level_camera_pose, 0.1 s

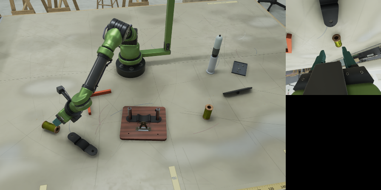R -348 798 637, -58 77 26, -49 -8 -87, 56. Camera 1652, 0 72 70, 100 0 0
R413700409442577526451492413056

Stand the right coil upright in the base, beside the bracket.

R403703410436572527459498409056
